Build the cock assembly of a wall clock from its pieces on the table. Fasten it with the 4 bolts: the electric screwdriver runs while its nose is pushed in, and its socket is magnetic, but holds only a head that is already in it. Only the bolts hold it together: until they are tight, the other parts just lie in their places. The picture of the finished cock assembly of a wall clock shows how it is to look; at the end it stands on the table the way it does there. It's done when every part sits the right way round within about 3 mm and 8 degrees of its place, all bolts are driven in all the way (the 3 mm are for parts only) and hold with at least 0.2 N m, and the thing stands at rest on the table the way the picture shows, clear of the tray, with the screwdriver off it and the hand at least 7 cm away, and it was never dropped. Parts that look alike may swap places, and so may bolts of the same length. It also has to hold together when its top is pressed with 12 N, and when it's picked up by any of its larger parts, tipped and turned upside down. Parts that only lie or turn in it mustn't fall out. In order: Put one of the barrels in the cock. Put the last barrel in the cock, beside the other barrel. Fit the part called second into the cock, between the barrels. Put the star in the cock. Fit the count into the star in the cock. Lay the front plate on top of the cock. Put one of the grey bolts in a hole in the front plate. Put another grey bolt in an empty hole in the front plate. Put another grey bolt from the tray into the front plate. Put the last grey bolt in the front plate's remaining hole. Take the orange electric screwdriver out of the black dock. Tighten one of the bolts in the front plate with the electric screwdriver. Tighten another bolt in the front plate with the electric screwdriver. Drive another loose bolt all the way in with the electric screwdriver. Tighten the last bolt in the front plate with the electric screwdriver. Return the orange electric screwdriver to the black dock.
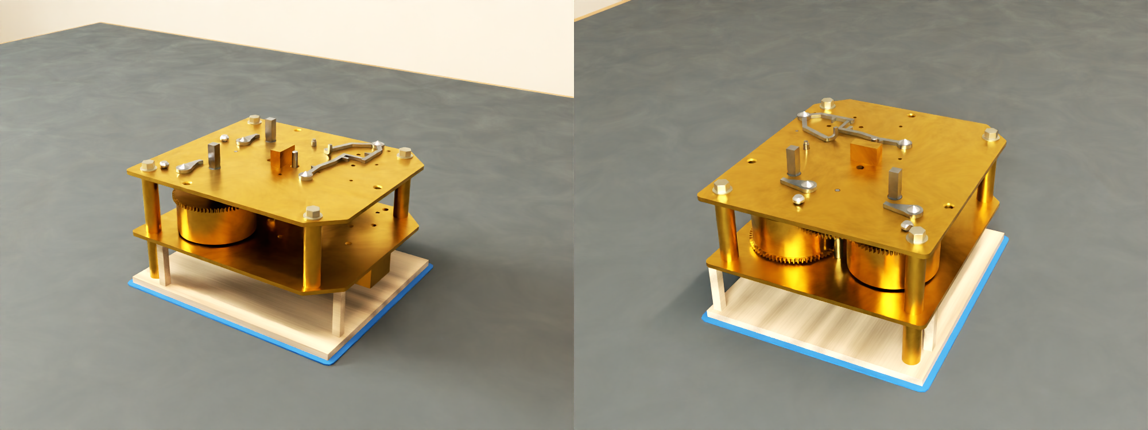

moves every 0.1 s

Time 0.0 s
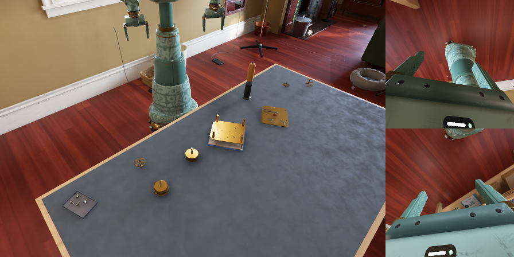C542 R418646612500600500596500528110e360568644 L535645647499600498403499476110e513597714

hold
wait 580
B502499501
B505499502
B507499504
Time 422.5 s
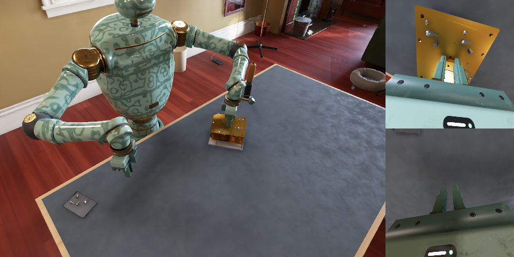C542 R441681386500600501516499599014e372634401 L543693470500600499474499403018e559632540

hold
L499499501500500500500
hold
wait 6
L500499500
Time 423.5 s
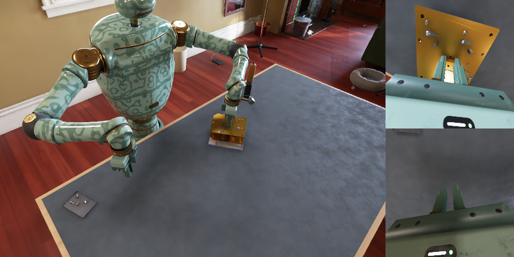C542 R441681386500600501516499599014e372634401 L543693470500600499474499403018e559632540

hold
hold
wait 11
L499499500500500500515
L499501500
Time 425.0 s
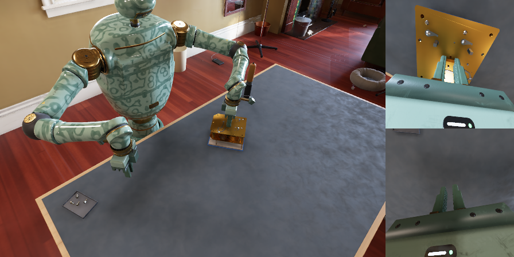C542 R441681386500600501516499599014e372634401 L543693470500600499474499403031e559632540

hold
L500501501
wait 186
R498500500500500500504 L500499501
R489502499500502499500 L500490501
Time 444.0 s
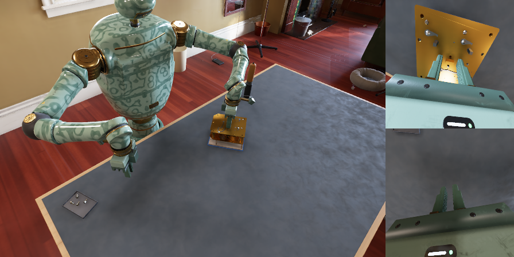C542 R441682386500600501516499599014e372634401 L543693470500600499474499403033e559632540

R478504497499503499500 L500478501
R466507495499505498500 L500467502
R458511494499506497500 L503461504
R454514495499507497500 L509458510
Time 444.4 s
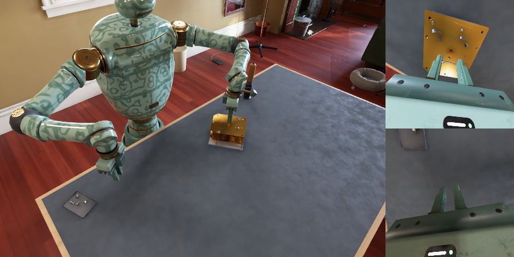C542 R428685385503600500523499597018e358631406 L544681471500600499474499403033e560625541

R453515496499507498500 L514457515
R453516496499507498500 L516457517
R453517494499506497500 L517457518
R454519494499506497500 L519458520500502499500
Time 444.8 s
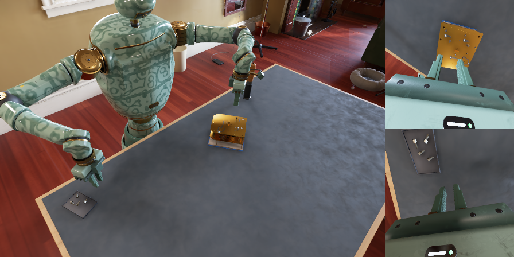C542 R408692383507600498532500595018e343620415 L551662477500600498474498403033e562615548

R457519495499506497500 L522461524500504497500
R459520496499507497500 L527466528500507495500
R460521496499507497500 L531472531500510494500
R462522495499506498500 L533478533500512492500e498500530
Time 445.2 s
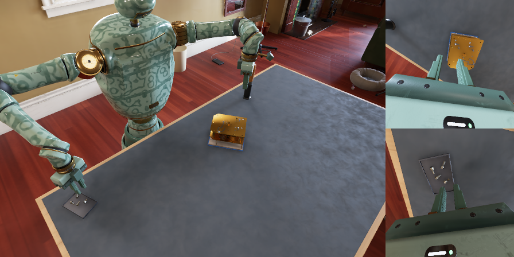C542 R390701381511599496542499591018e336610422 L562648488506600497465499406033e562608559

R466521495499505498500 L534483535499514489500
R475516497499504498500 L535489536499517488500
R484509498 L536492537499518487500
R492504499 L534495537499517487500
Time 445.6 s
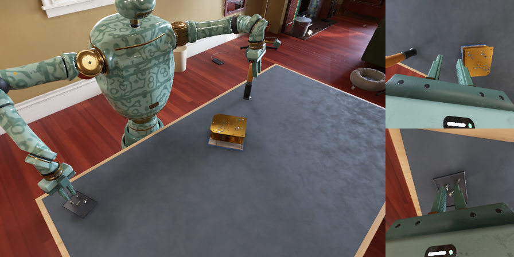C542 R379708380513599494547499588018e335608424 L577643503521597491444504417033e560611575

L529495533499515489500
L521496524500511492500
L514498514500507494500
L506500506
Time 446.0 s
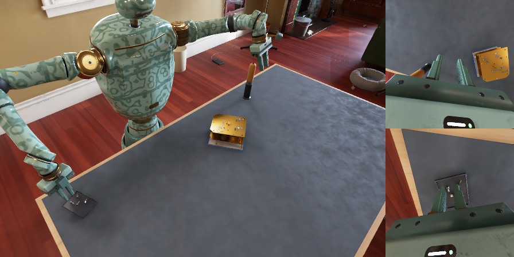C542 R378709380513599494547499588018e335608424 L587642514531594485432511428033e556614586

hold
hold
hold
L500499500
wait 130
R500500500500500500497
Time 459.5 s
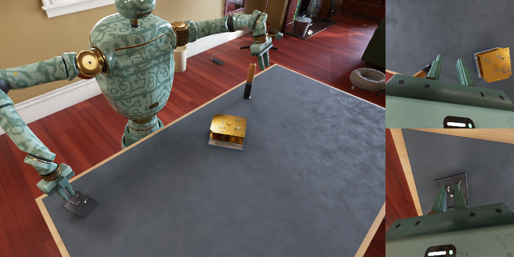C542 R378709380513599494547499588018e335608424 L587642514531594485431512428033e556614586

R500501499
R501503498
R501504498
R501504497
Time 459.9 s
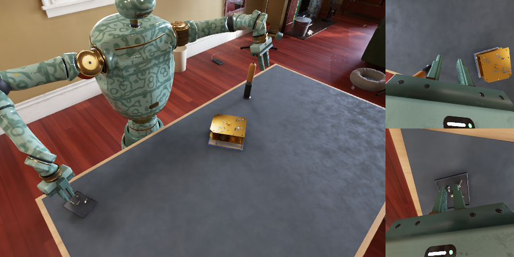C542 R379710379513599494547499588015e335609423 L587642514531594485431512428033e556614586

R501504497
R501504497
R500504497
R500505498
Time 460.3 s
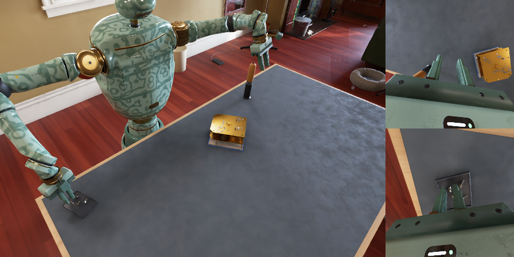C542 R379712377513599494547499588015e336611422 L587642514531594485431512428033e556614586

R500505500
R499505500
R499505500
R499505500
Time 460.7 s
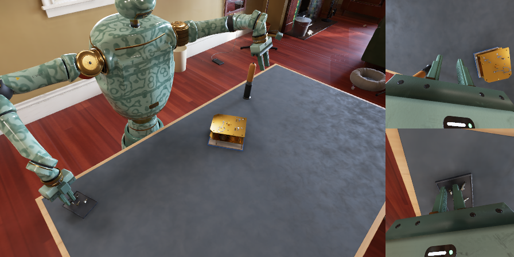C542 R379714377513599494547499588015e336612421 L587642514531594485431512428033e556614586

R500504500
hold
hold
R500499500500500500485
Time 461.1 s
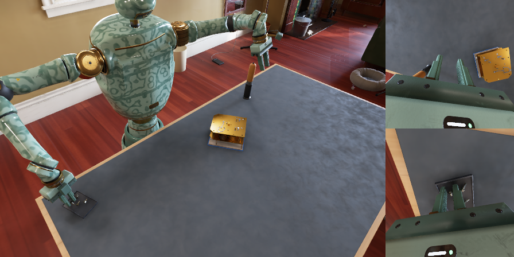C542 R379715377513599494547499588015e337613421 L587642514531594485431512428033e556614586

hold
hold
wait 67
R500497500
R499487500
